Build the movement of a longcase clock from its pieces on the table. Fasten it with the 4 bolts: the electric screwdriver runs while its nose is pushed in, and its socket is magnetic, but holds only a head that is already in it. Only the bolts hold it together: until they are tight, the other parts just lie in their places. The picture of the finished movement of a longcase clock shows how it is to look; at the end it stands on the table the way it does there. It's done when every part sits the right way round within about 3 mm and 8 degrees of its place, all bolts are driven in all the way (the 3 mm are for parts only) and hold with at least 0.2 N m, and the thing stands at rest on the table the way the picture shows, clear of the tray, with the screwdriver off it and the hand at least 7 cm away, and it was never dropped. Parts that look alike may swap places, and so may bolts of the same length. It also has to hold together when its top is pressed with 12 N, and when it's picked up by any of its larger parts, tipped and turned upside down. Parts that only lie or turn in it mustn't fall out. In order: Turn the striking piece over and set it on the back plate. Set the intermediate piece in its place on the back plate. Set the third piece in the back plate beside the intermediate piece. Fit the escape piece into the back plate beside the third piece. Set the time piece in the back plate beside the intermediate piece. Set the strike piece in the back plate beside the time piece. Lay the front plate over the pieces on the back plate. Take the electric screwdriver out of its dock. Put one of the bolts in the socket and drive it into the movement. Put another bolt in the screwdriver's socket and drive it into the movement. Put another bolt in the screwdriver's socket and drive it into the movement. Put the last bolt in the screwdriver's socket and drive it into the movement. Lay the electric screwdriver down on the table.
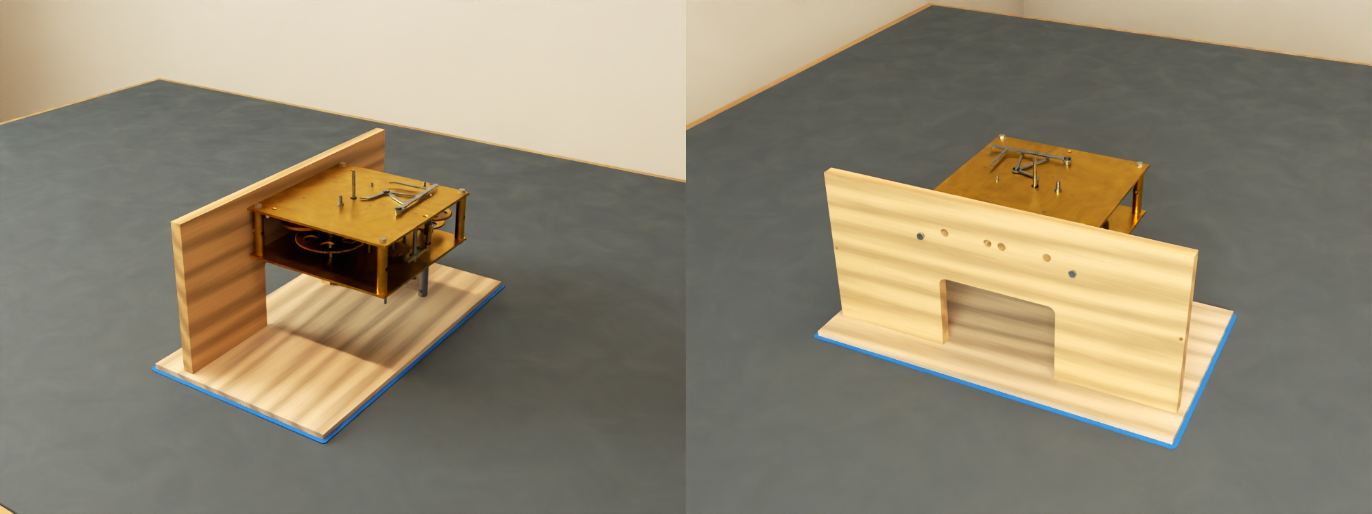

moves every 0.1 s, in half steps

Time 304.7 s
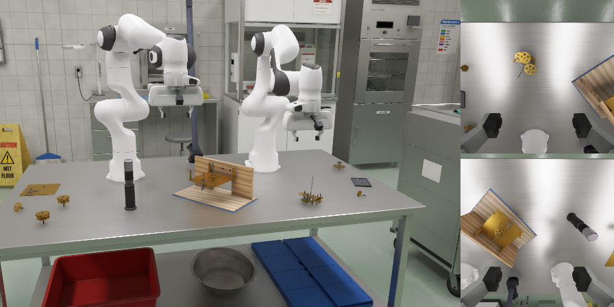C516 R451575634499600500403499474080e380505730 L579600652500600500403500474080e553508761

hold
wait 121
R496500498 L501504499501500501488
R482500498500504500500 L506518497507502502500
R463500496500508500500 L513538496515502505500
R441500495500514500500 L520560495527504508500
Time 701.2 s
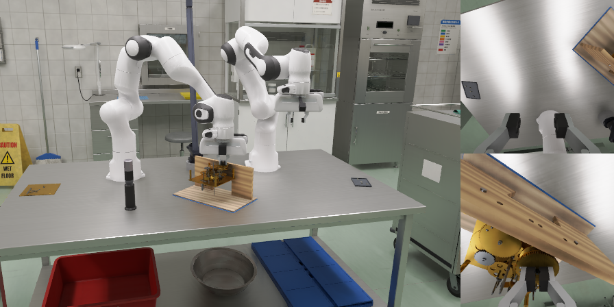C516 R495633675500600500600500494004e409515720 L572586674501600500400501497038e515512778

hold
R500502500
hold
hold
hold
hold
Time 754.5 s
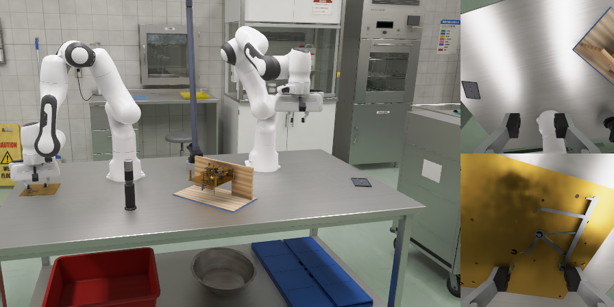C516 R284669692500600500409500459061e333521708 L572586674501600500400501497038e515512778

R500500500500500500490
R500500500500500500490
R500500500500500500490
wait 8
R500498500
R500486500
R500474500
R499466499
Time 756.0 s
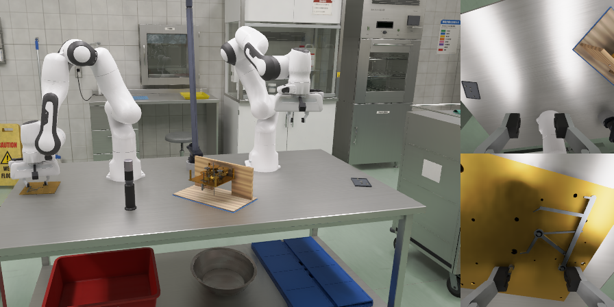C516 R284666692499600500409499459061e335520709 L572586674501600500400501497038e515512778

R500468500
hold
R500492500
hold
R500496500
hold
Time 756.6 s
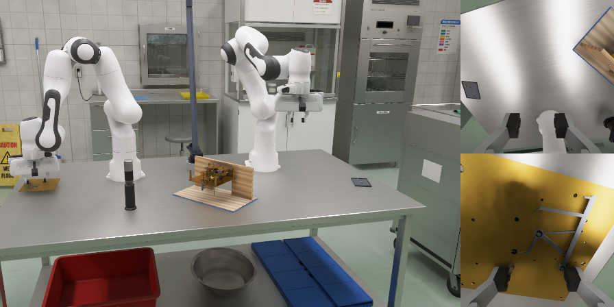C516 R285664692499600500409499459061e339517711 L572586674501600500400501497038e515512778

hold
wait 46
R501496499
R504482496
R509464492500498500500
R513440485
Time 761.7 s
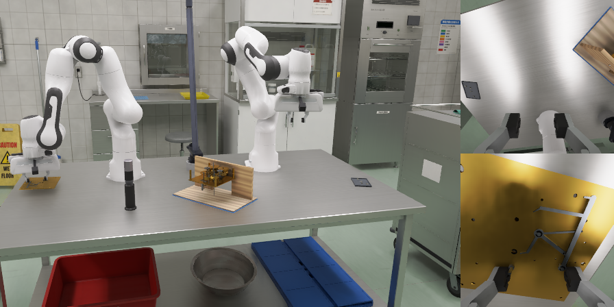C516 R285660691499600500409499459061e342515712 L572586674501600500400501497038e515512778

R522422480500496500500
R528408474500496500500
R535404470500494497500
R541406462499494499500
R548412455499492499500
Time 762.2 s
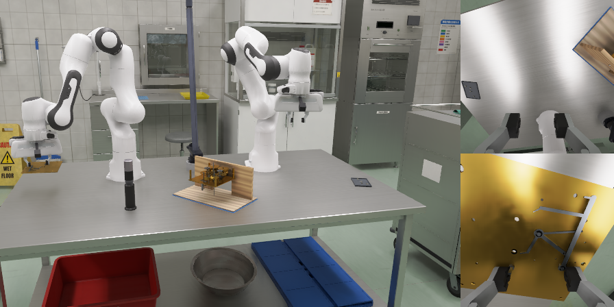C516 R293638684499600500411499455061e361506731 L572586674501600500400501497038e515512778

R557422450499492499500
R564430446500492497500
R570438443501490499500
R573446440501488499500
R578452440499488499500
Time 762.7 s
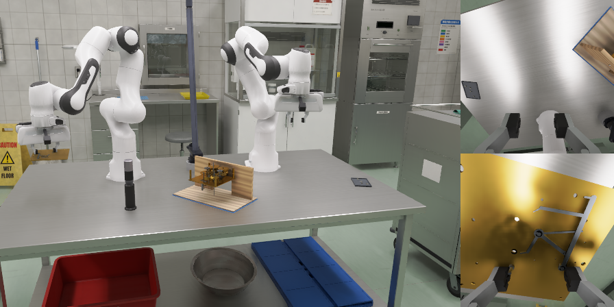C516 R309622671498600501414499449061e375505745 L572586674501600500400501497038e515512778

R583458439499488499500
R587464441499488499500
R590472444500488497500
R594476448500486497500
R596480451500486497500
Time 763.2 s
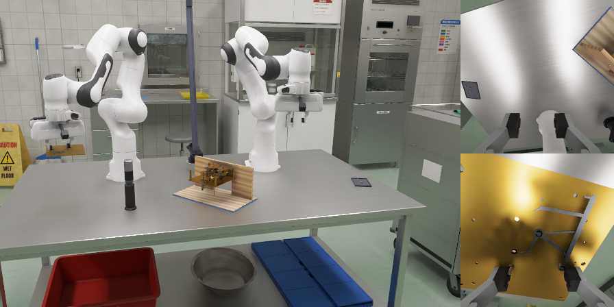C516 R332614656498600501420499440061e379506750 L572586674501600500400501497038e515512778

R598484455499486499500
R600488461499488499500
R603492467499488499500
R606494472500486497500
R607496480500486497500e507500499
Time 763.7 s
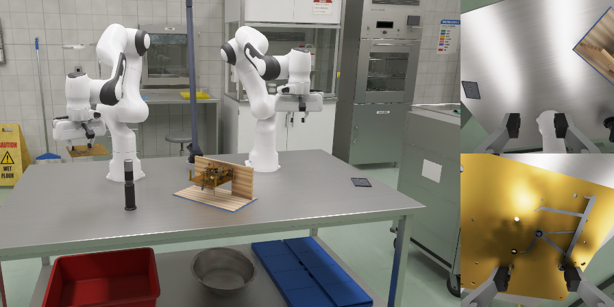C516 R357611647498600501427499431061e380507751 L572586674501600500400501497038e515512778

R608498487500486497500
R609498494499486499500
R610500501500488497500
R610500509500488497500
R610502515500488497500
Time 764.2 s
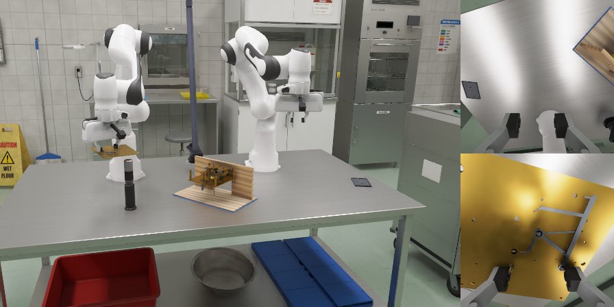C516 R385611646498600501435499424061e381507753 L572586674501600500400501497038e515512778

R608502522500488497500
R605502528500488497500
R605502533500488497500
R603504537500488497500
R602504542501490499500e505502509
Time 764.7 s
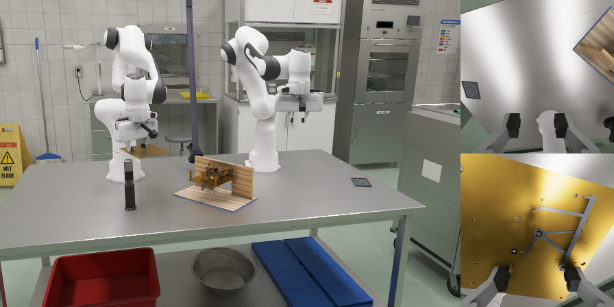C516 R411612654498600500443499418061e380508755 L572586674501600500400501497038e515512778

R599504544501490499500
R602504542500490497500
R603508537500490497500
R605508533500490497500
R606510532501490499500
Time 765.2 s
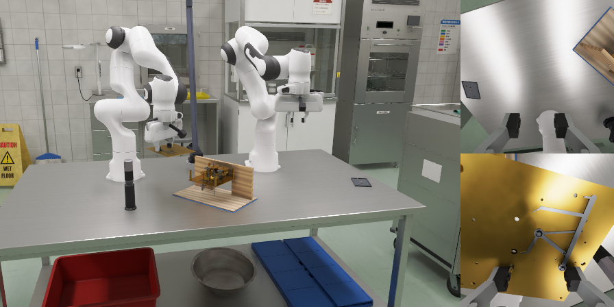C516 R437614664497600500450498413061e382507753 L572586674501600500400501497038e515512778

R607510529500490497500
R607514523500488497500
R607518518502488496500
R607522515503488497500
R597528508502490496500
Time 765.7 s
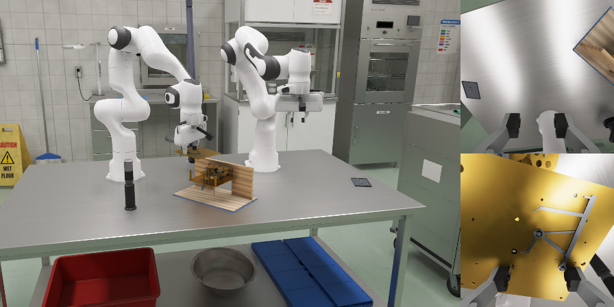C516 R464619669497600500458498409061e388506736 L572586674501600500400501497038e515512778

R582532500502492496500
R557530496502494496500
R537520498
R518508499500498497500
hold
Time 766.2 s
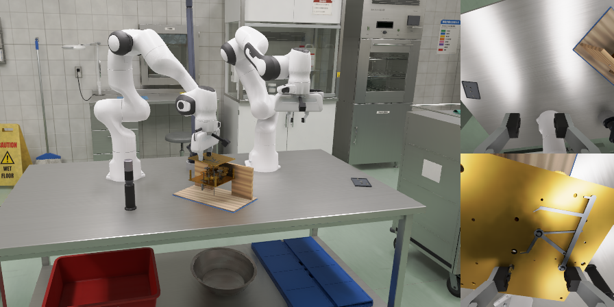C516 R477625669498600500462499407061e392509720 L572586674501600500400501497038e515512778

R504498499
R503498500
hold
hold
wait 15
R499504499500500497500
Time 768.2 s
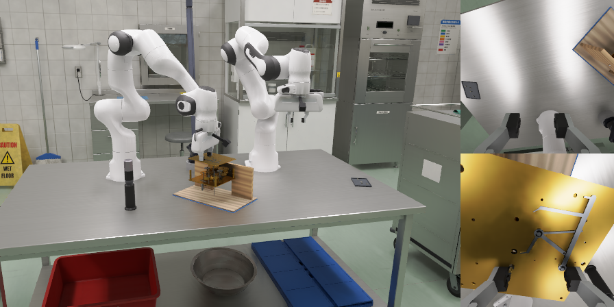C516 R477625669498600500463499407061e393509719 L572586674501600500400501497038e515512778

R497510497
R497514497
R499512499
hold
hold
